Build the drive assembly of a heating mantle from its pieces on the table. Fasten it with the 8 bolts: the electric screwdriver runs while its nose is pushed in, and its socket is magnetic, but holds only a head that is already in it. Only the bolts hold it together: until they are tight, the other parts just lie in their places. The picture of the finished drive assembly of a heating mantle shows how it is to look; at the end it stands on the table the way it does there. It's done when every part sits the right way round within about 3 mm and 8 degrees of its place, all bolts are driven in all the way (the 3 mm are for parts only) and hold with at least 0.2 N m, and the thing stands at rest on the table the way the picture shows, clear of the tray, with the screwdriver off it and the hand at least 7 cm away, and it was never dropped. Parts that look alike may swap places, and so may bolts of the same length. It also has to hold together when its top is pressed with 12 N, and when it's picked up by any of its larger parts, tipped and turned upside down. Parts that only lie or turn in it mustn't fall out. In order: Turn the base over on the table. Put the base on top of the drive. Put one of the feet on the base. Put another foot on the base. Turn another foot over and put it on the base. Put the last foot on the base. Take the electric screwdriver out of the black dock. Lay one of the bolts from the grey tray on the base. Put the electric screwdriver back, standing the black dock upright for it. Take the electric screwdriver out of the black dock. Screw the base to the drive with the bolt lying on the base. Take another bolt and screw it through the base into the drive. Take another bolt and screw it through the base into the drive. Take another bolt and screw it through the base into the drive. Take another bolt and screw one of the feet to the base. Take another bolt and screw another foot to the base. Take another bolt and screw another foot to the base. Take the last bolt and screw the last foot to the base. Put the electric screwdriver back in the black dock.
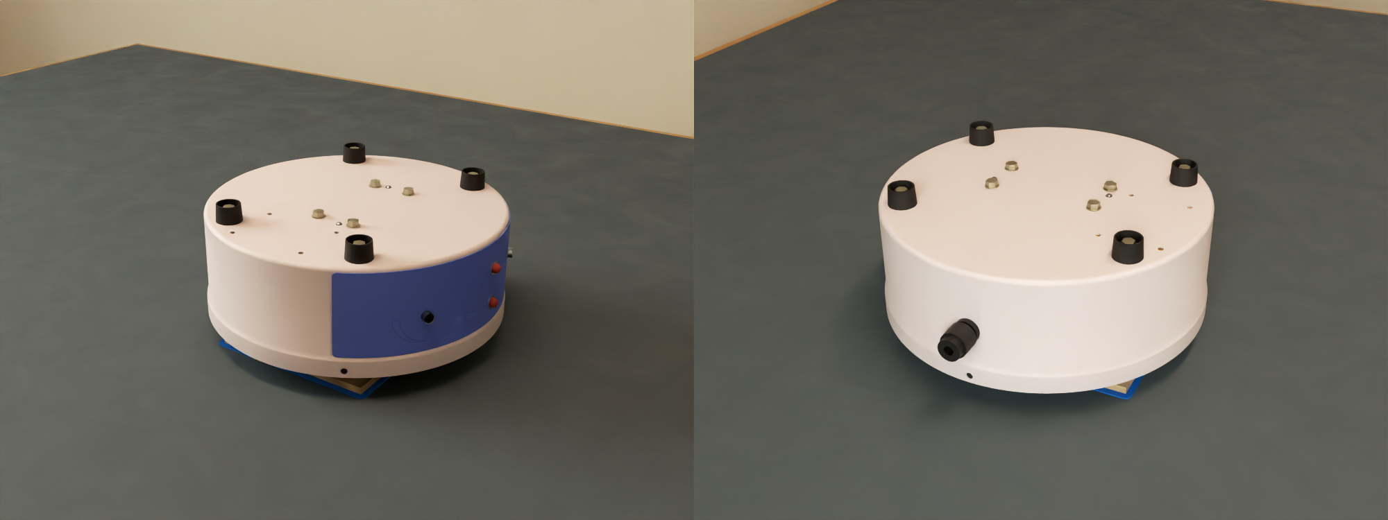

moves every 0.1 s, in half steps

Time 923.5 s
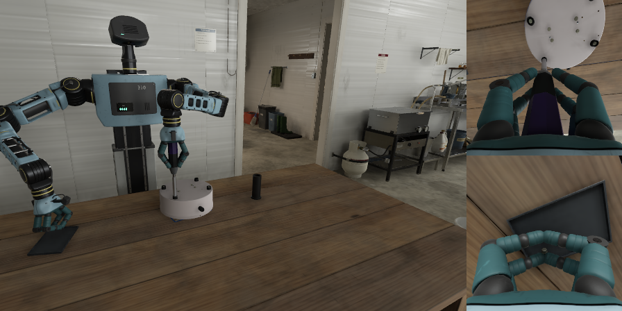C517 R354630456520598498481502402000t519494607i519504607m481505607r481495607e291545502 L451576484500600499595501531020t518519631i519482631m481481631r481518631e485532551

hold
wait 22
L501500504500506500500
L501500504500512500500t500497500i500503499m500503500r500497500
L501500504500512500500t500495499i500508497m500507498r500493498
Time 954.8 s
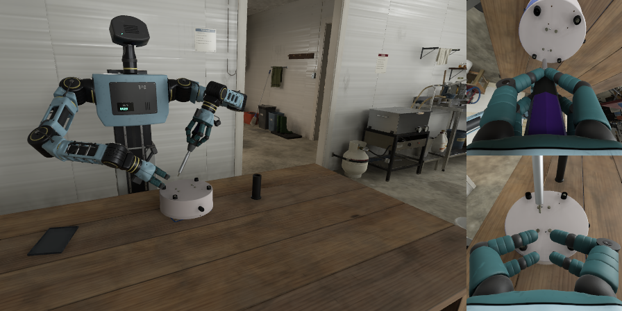C517 R439599493563560549561500421014t519485609i519515609m481515609r481485609e334561494 L465565515461587470573509432000t520507628i519493629m481493629r481510630e508535602

R438478494478500530500 L500490520526466491500
R434476495475500534500 L498490520526464491500r500476487
R432478495475500536500 L497490518526464491500
R434482493475498536500 L497490518524464490500
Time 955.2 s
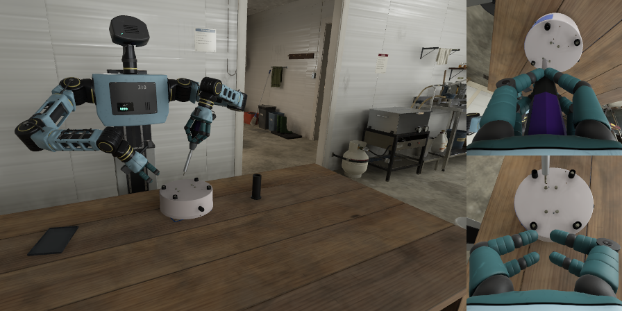C517 R430596492552575540560500420014t519485609i519515609m481515609r481485609e327554490 L466564518470593477585514449000t520507628i519493629m481493629r481510630e508534598

R436486492475498536500 L497492518522464490500
R436490494474498538500 L499494518521462488500t499488494
R434492495472500537500 L497494518521462488500
R431496497472500537500 L497496518521462488500m500521488
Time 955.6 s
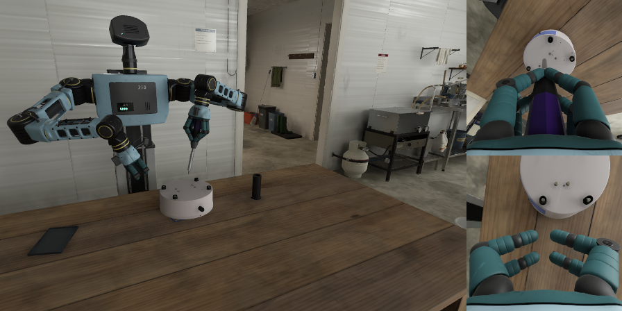C517 R416593490532592525561501420014t519485609i519515609m481515609r481485609e324547487 L466563522482597485596514474000t520507628i519493629m481493629r481509630e508533594

R430500494472500537500 L495498517519462487500i500522487
R432500493474500538500 L495502517519462485500
R434498491475500536500 L493504515517464485500e496490471
R446496494480500531500 L495512513515468487500e498484477
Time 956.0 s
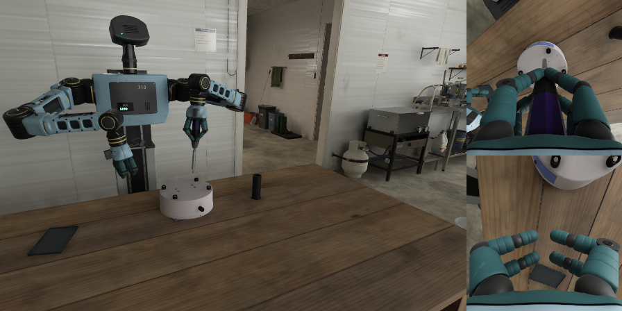C517 R404593488511599509560501420014t519485609i519515609m481515609r481485609e323542486 L465564525493600494600507499000t520507628i519493629m481493629r481509630e507532589

R460496496485500524500 L496518511511472488500
R475498501 L498526512506482491500
L498526510
L498520508
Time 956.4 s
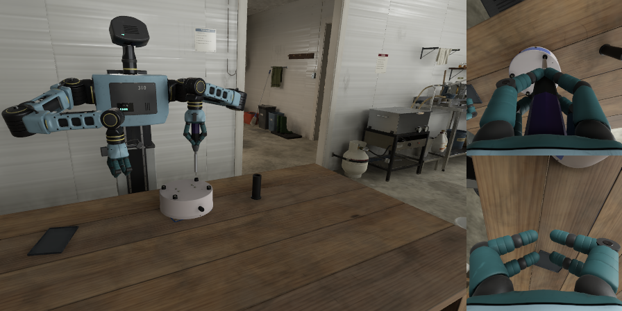C517 R399592487501600503560501420014t519485609i519515609m481515609r481485609e323541485 L465568527499600498599501512000t520507628i519493629m481493629r481509630e507532588

R498498502498498502500
hold
L498498502
hold
hold
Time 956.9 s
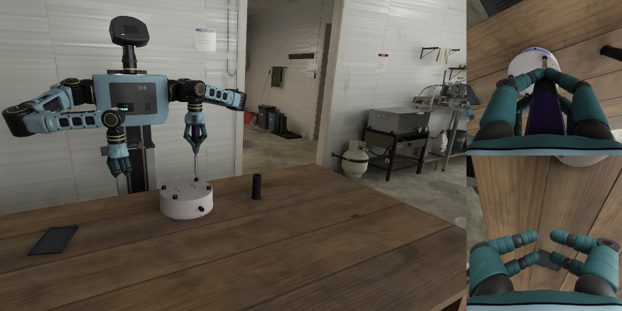C517 R399592487500600502561501420014t519485609i519515609m481515609r481485609e324541485 L465570527499600498599501512000t520507628i519493629m481493629r481509630e507532588

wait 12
L498498500
L498498498
L498504498
L498508500
L498514502
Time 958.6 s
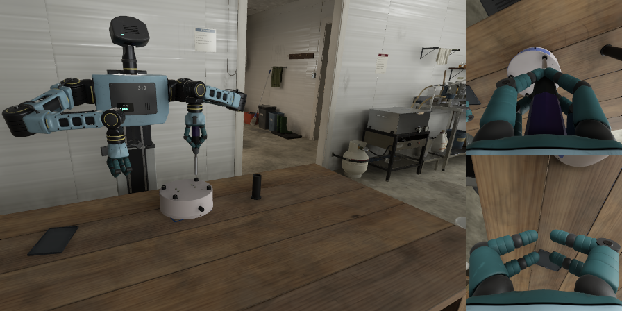C517 R399592487500600502561501420014t519485609i519515609m481515609r481485609e324541485 L465571526499600498599501512000t520507628i519493629m481493629r481509630e507532588

L500514502
L500512502
L498508502
hold
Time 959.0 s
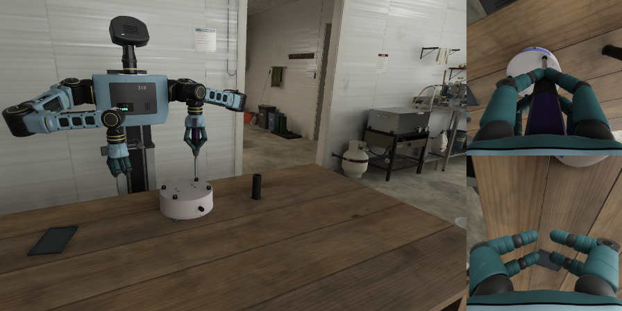C517 R399592487500600502561501420014t519485609i519515609m481515609r481485609e324541485 L465572526499600498599501512000t520507628i519493629m481493629r481509630e507533589

L498502502
R500500500 L500500502
L500498502
hold
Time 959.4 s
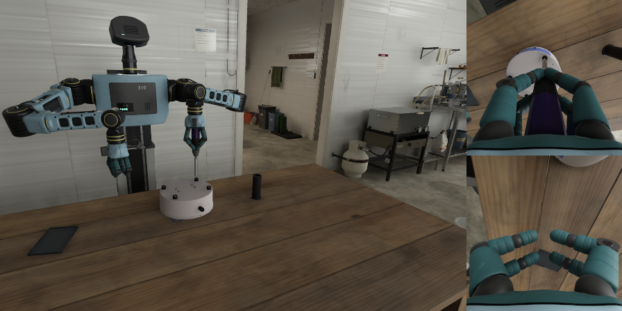C517 R399592487500600502561501420014t519485609i519515609m481515609r481485609e324541485 L465572526499600498599501512000t520507628i519493629m481493629r481509630e507533589

hold
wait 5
Le494520497
hold
hold
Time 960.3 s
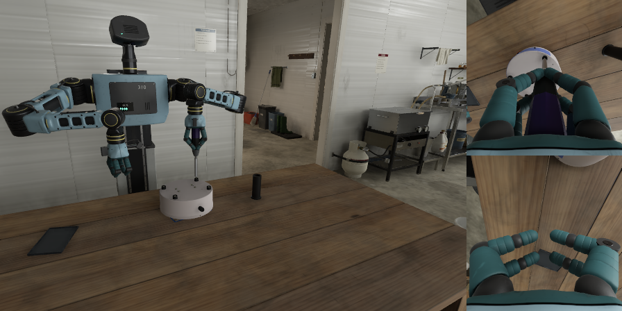C517 R399592487500600502561501420014t519485609i519515609m481515609r481485609e324540485 L465572526499600498599501512000t520507628i519493629m481493629r481509630e506535588

L499500504
L499496506502500500500
hold
L499500504
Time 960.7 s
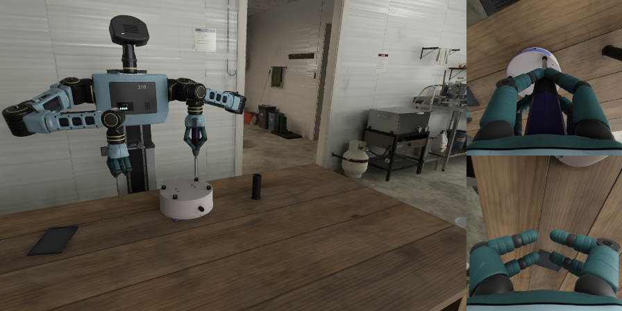C517 R399592487500600502561501420014t519485609i519515609m481515609r481485609e324540485 L465572527499600499599501512000t520507628i519493629m481493629r481509630e506535588

L497502504
L495500503
L496498501
L498494500
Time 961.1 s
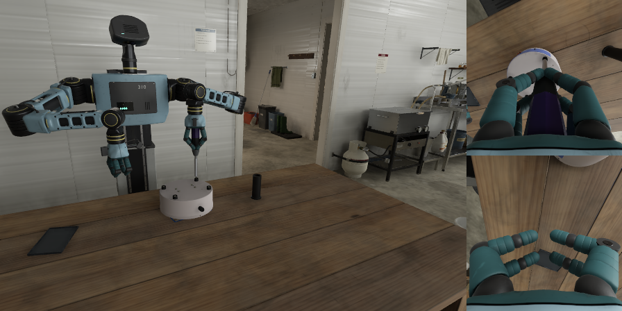C517 R399592487500600502561501420014t519485609i519515609m481515609r481485609e324540485 L465572527499600499599501512000t520507628i519493629m481493629r481509630e506535588

hold
L498498502
L498502502
L500502502
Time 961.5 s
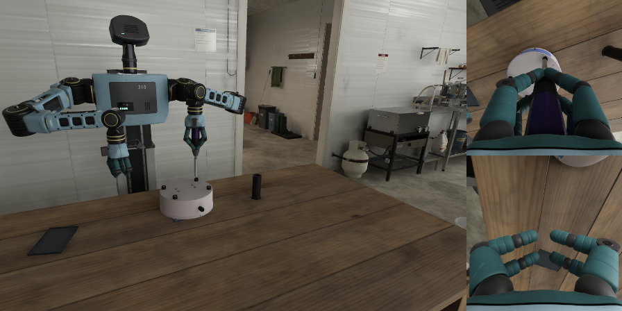C517 R399592487500600502561501420014t519485609i519515609m481515609r481485609e324540485 L465572527499600499599501512000t520507628i519493629m481493629r481509630e506535588

hold
L502498500
L502496500
L500498502
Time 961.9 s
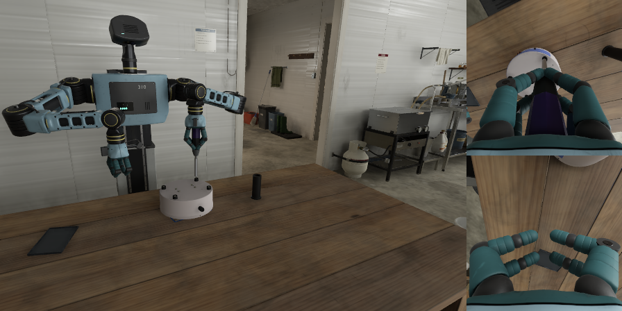C517 R399592487500600502561501420014t519485609i519515609m481515609r481485609e324540485 L465572527499600499599501512000t520507628i519493629m481493629r481509630e506535588

L497502504
L495500505
L495496505
L497492506
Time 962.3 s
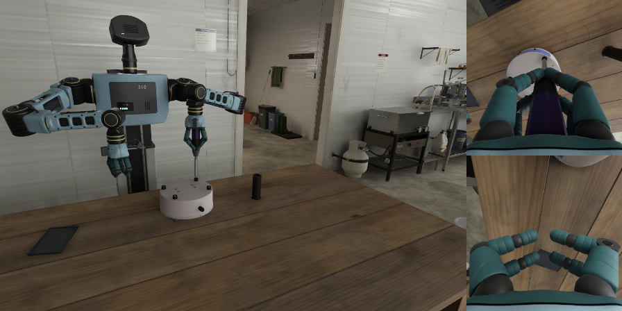C517 R399592487500600502561501420014t519485609i519515609m481515609r481485609e324540485 L465573527499600499599501512000t520507628i519493629m481493629r481509630e506536589

hold
L498498502
L498502500
L496502497
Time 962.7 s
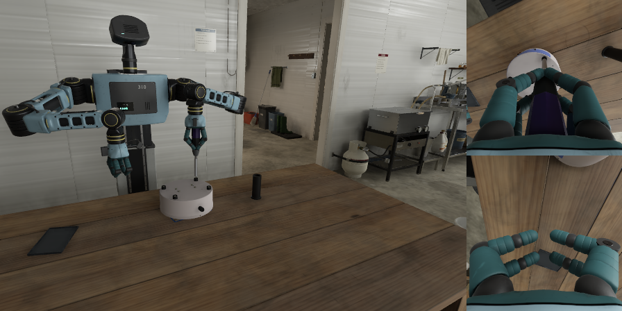C517 R399592487500600502561501420014t519485609i519515609m481515609r481485609e324540485 L465573527499600499599501512000t520507628i519493629m481493629r481509630e506535589

L498500498
L498496498
L498494500
L498496502
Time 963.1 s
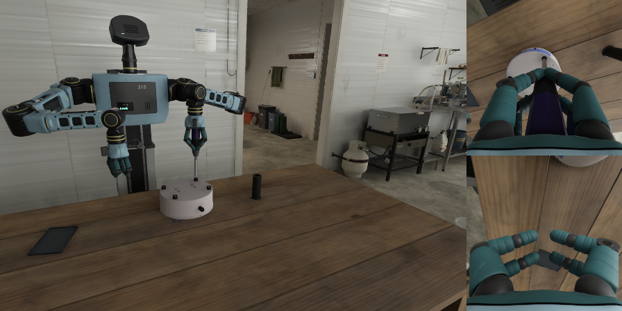C517 R399592487500600502561501420014t519485609i519515609m481515609r481485609e324540485 L465573526499600499599501512000t520507628i519493629m481493629r481509630e506536588

L498500502
L499502504
hold
hold
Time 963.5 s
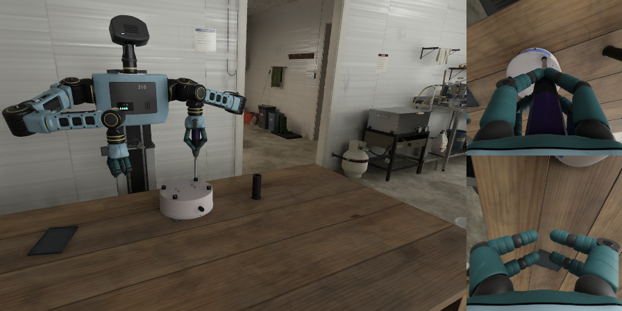C517 R399592487500600502561501420014t519485609i519515609m481515609r481485609e324540485 L465573527499600499599501512000t520507628i519493629m481493629r481509630e506536588

L497498504
hold
hold
hold
Le491532494
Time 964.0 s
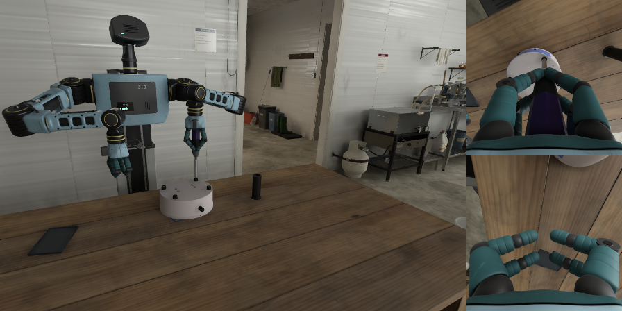C517 R399592487500600502561501420014t519485609i519515609m481515609r481485609e324540485 L465573527499600499599501512000t520507628i519493629m481493629r481509630e506536589

hold
hold
L500500502
L500502502
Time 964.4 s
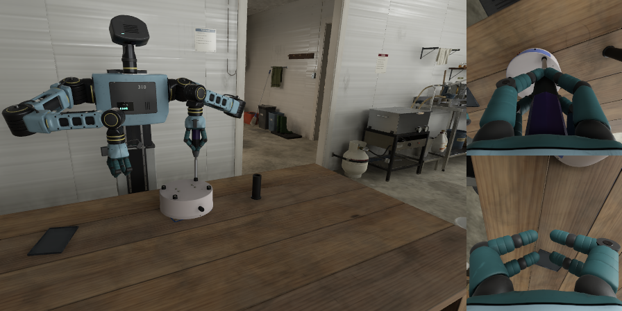C517 R399592487500600502561501420014t519485609i519515609m481515609r481485609e324540485 L465574527499600499599501512000t520507628i519493629m481493629r481509630e505540588

L498504502498498500500
L498506502
L498506502
L500506502
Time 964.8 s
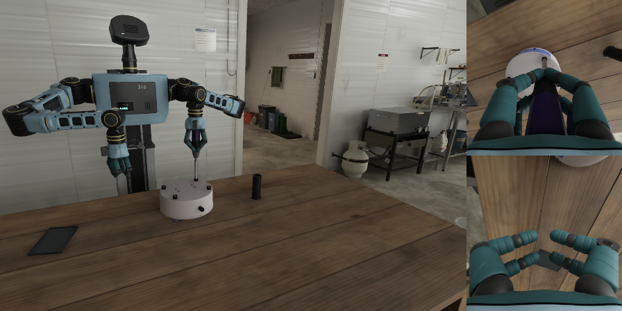C517 R399592487500600502561501420014t519485609i519515609m481515609r481485609e324540485 L465575527499600498599501513000t520507628i519493629m481493629r481509630e505540589

L502504500
L504500501
hold
hold
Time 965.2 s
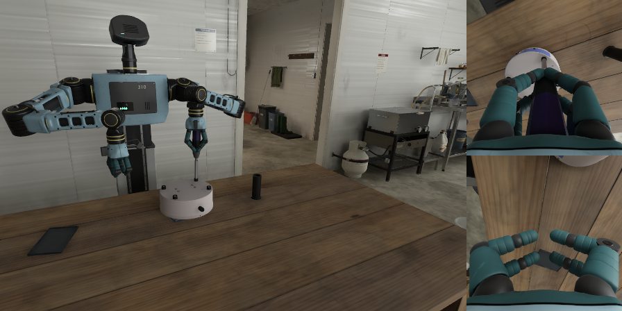C517 R399592487500600502561501420014t519485609i519515609m481515609r481485609e324540485 L466575527499600498599502512000t520507628i519493629m481493629r481509630e505540589

L495500503
L491498504
hold
hold
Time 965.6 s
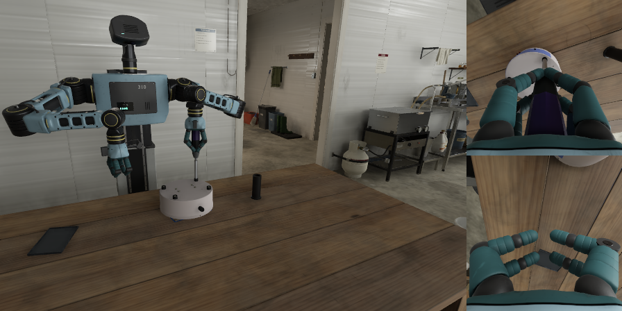C517 R399592487500600502561501420014t519485609i519515609m481515609r481485609e324540485 L465575527499600498599501513000t520507628i519493629m481494629r481509630e505540589

L500498500
L503498496
L503498494
hold
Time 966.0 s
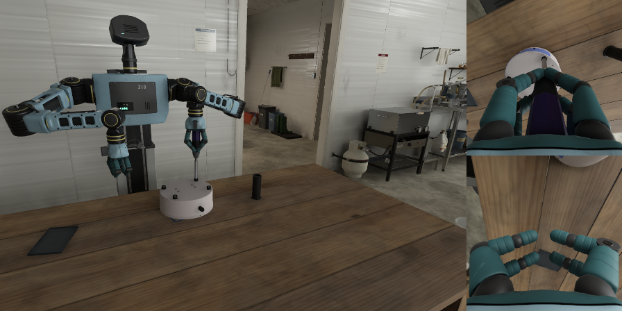C517 R399592487500600502561501420014t519485609i519515609m481515609r481485609e324540485 L466575526499600498599501512000t520507628i519493629m481493629r481509630e505540588

L499498504
L496498511
hold
hold
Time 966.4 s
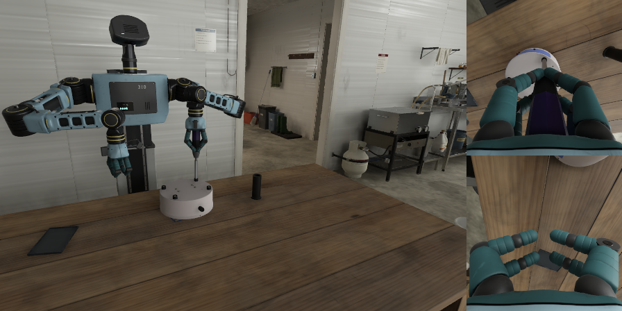C517 R399592487500600502561501420014t519485609i519515609m481515609r481485609e324540485 L465575527499600498599501513000t520507628i519493629m481494629r481509630e505540589

L496498499
L495500493
L496498491
hold
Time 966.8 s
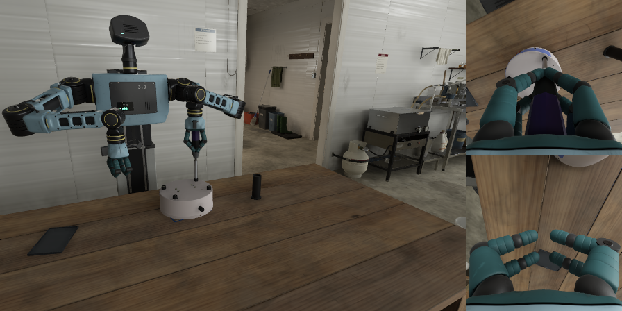C517 R399592487500600502561501420014t519485609i519515609m481515609r481485609e324540485 L465575526499600498599501513000t520507628i519493629m481494629r481509630e505540588

L501498504
L504500511
L506498513
L502498509
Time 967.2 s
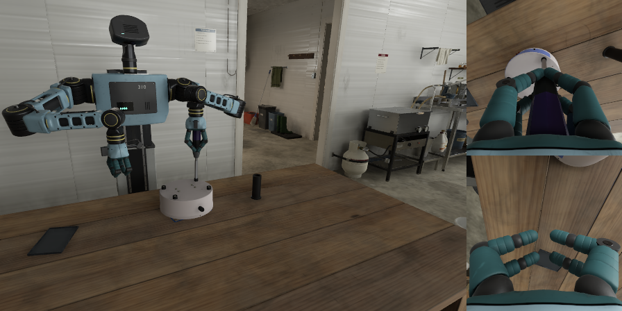C517 R399592487500600502561501420014t519485609i519515609m481515609r481485609e324540485 L466575527499600498599501513000t520507628i519493629m481494629r481509630e505540589

L494498501
L487498493
L487500493
hold
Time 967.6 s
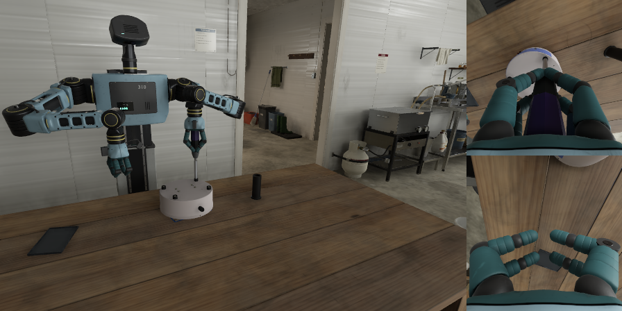C517 R399592487500600502561501420014t519485609i519515609m481515609r481485609e324540485 L464575526499600498599501513000t520507628i519493629m481494629r481509630e505540588

L500498502
L505498505
hold
hold
